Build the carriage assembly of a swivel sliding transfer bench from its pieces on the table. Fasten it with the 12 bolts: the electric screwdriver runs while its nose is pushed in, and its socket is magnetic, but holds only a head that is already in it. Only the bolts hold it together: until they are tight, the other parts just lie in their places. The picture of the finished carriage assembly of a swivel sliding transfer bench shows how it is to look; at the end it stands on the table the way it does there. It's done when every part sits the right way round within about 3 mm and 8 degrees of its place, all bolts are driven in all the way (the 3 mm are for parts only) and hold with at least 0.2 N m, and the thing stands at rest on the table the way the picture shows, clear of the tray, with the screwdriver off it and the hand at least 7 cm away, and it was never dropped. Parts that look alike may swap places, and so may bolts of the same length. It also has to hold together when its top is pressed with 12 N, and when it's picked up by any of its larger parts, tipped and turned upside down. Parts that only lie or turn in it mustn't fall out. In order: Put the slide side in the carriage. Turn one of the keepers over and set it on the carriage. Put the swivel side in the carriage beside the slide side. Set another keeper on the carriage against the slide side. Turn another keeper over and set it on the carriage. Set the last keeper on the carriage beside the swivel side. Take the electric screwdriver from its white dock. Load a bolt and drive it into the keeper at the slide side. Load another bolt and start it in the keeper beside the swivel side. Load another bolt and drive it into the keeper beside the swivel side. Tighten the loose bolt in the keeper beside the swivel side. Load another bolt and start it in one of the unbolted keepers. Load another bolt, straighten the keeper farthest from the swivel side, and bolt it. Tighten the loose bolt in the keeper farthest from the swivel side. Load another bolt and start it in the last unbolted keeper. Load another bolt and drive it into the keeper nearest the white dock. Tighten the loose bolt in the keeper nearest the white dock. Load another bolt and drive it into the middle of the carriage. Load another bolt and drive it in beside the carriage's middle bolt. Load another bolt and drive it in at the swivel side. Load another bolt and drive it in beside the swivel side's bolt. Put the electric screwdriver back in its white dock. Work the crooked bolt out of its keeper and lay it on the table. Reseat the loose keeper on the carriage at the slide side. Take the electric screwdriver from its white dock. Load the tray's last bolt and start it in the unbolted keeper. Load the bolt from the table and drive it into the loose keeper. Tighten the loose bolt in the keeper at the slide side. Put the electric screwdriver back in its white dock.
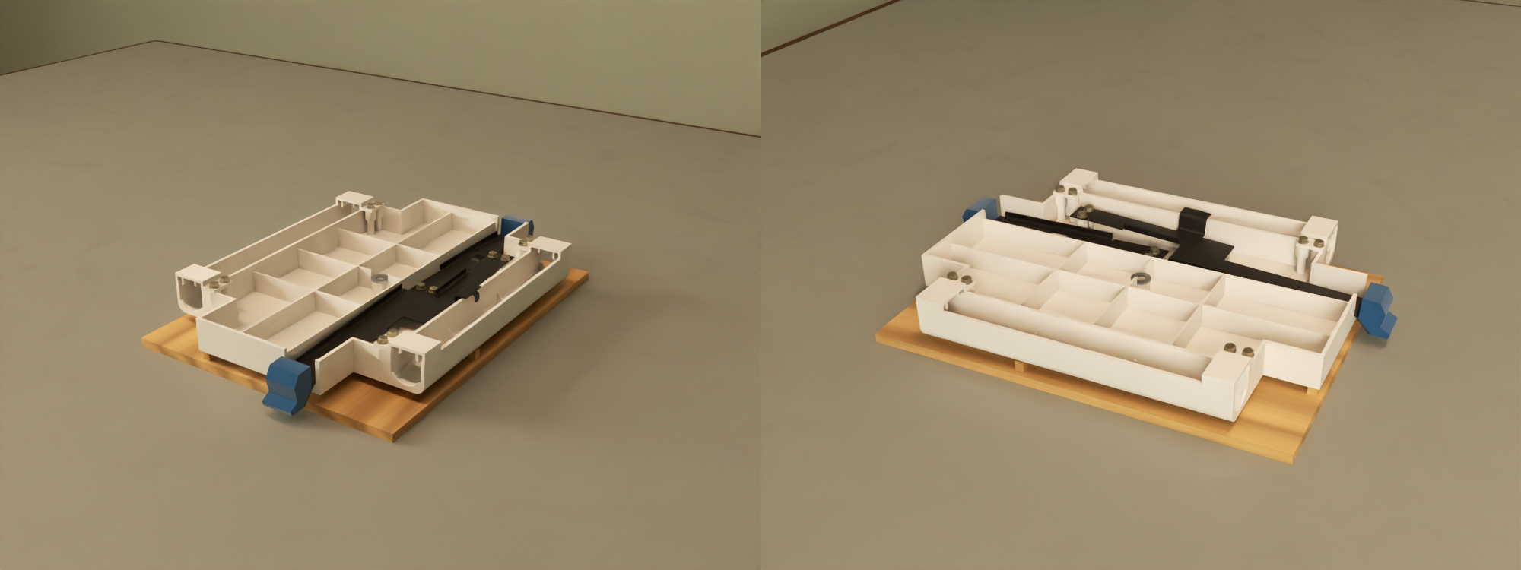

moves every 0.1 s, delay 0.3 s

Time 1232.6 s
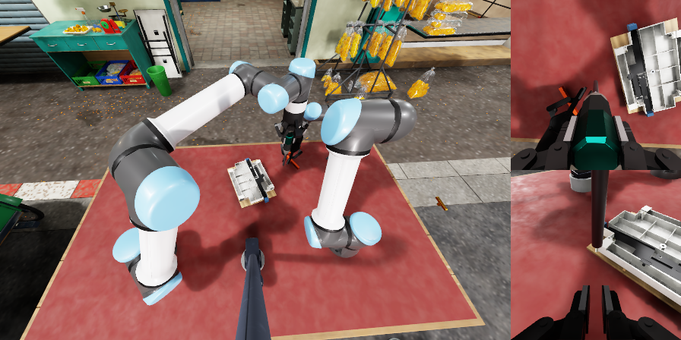C557 R542689387462555426411499545012 L536637377502600497400501490033

R505500509 L492501500500504500500
R500500514502497501500 L484505500500507500500
R489501517505492503503 L476509499500511500500
R478501516507489504503 L470511499500514500500
R472501512509487504503 L468512499500515500500
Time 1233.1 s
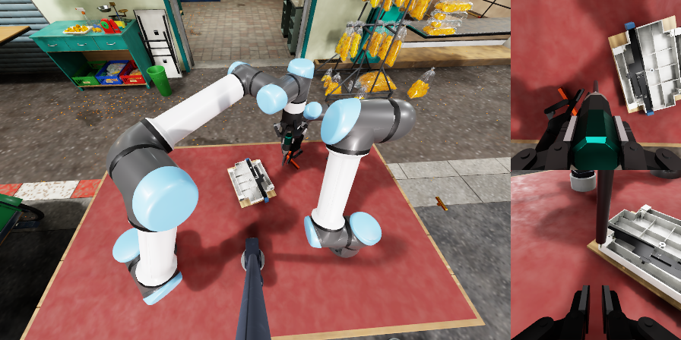C557 R543689390462556426411499545012 L534637377502600497400501495033

R469501510510486505495 L466513499500516500500
R468501509509486505500 L466513499500516500500
R468501509509486505500 L465513500500516500500
R468502509510487505500 L466514499500516501500
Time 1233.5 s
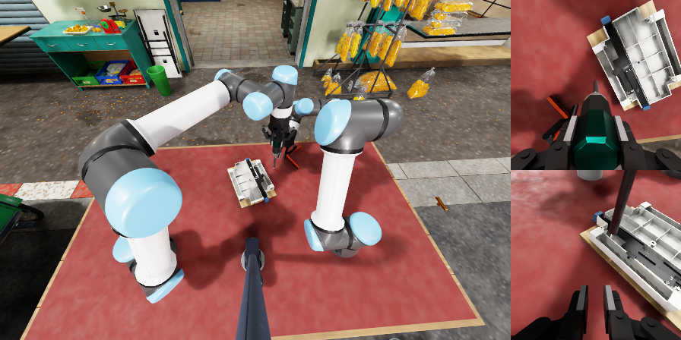C557 R533689396472562427404489527015 L520643377502600497401502517033

R467502509510487506500 L473517499500512501500
R467501509510486506500 L483522500500508501500
R467501509510486505500 L491521500
R468501509510487505500 L497514500500501500500
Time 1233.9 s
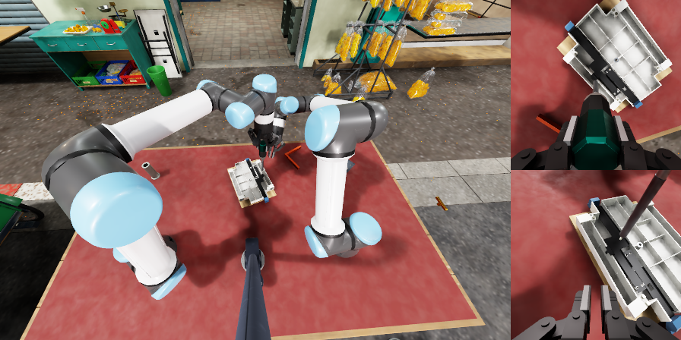C557 R519690400482571432402480504010 L505650377501600497408502540033

R471507508509488505500 L500507500
R477515506507490504500
R487518504504494502500
R496517502
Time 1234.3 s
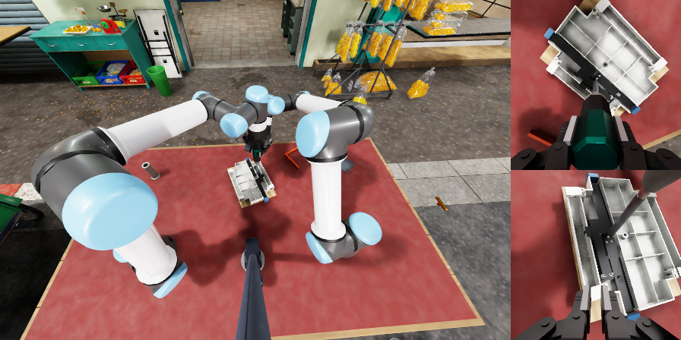C557 R505691404490579440406473480010 L502658377501600497411502545033

R500511500
R501504499
hold
hold
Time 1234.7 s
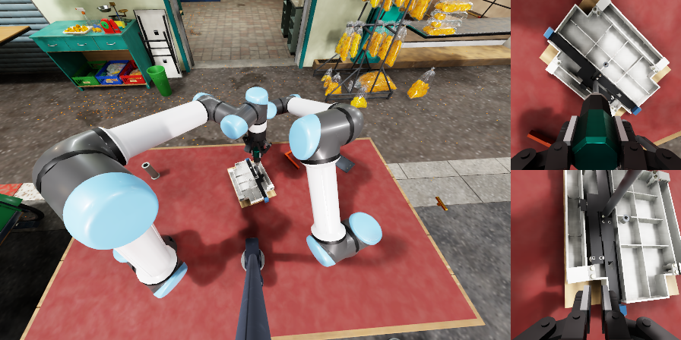C557 R500698406493582443408472471010 L502659377501600497410502544033

R500500500
hold
hold
hold
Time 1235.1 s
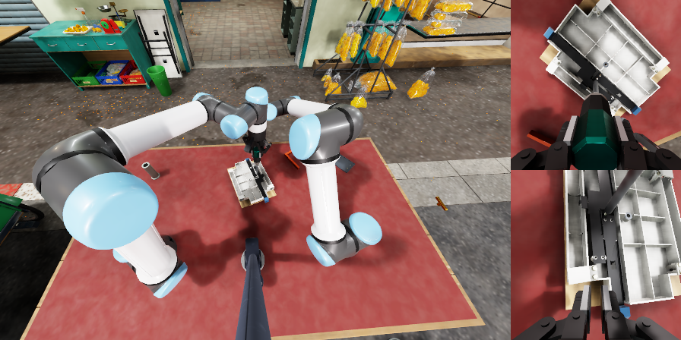C557 R500698406492582443408472472010 L502659377501600497410502544033

hold
hold
hold
hold
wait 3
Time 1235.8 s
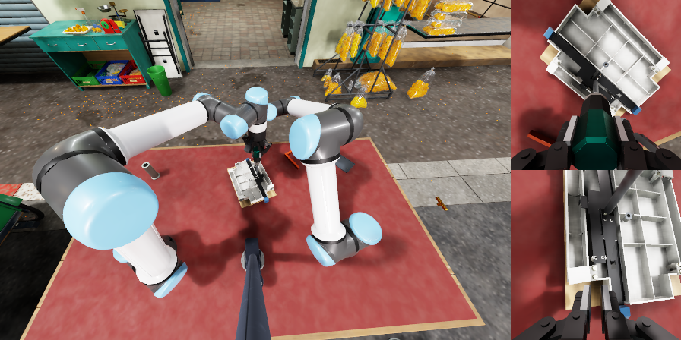C557 R500698406492582443408472472010 L502659377501600497410502544033

hold
hold
hold
hold
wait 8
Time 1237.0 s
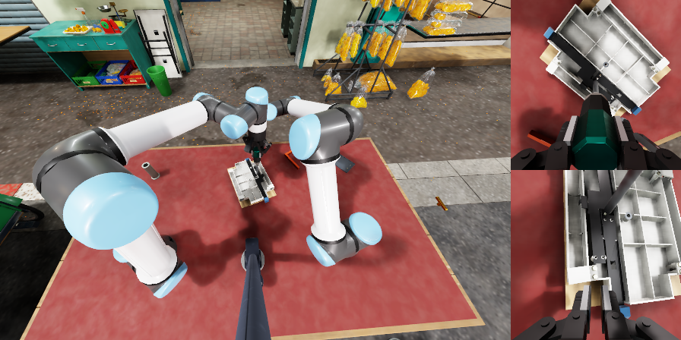C557 R500698406492582443408472472010 L502659377501600497410502544033

hold
hold
hold
hold
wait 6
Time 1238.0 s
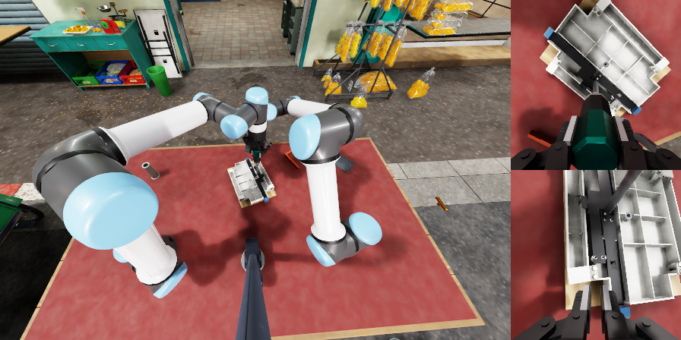C557 R500698406492582443408472472010 L502659377501600497410502544033

hold
hold
hold
hold
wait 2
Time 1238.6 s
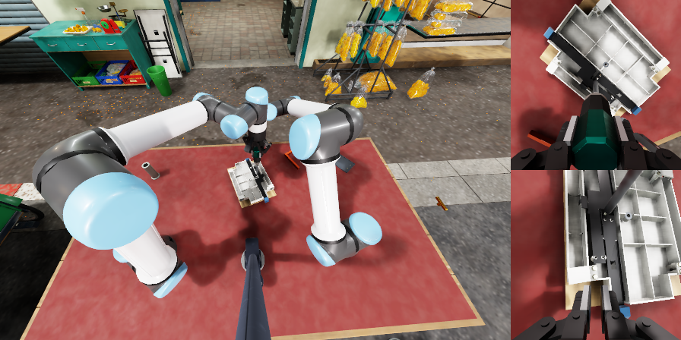C557 R500698406492582443408472472010 L502659377501600497410502544033

hold
hold
hold
hold
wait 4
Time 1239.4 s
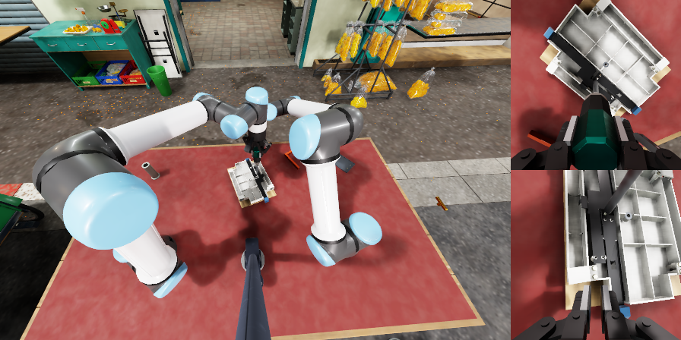C557 R500698406492582443408472472010 L502659377501600497410502544033

hold
hold
hold
hold
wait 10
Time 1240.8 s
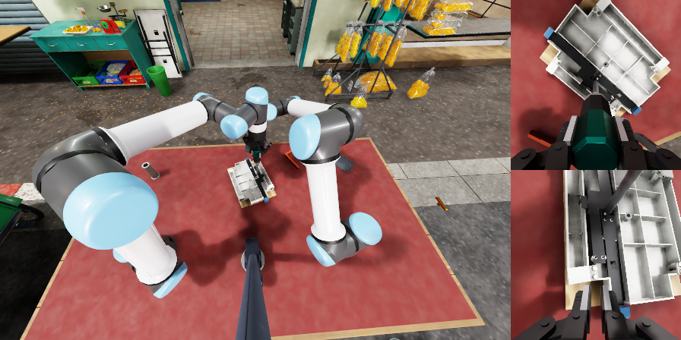C557 R500698406492582443408472472010 L502659377501600497410502544033

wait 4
R500504500 L498501500
R499510500 L497502499
R499517500500500501500 L497503499
R499520500 L498503499
R499518500 L498502500
R500513500
